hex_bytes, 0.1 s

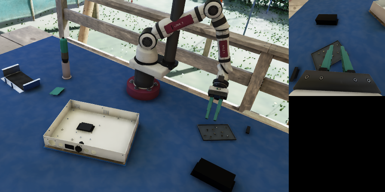R 355 700 853, -28 58 -76, -89 15 43, 24. Camera 768, 6 58 81, 100 -9 0

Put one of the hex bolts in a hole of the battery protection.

7A480382781E83674FB4B
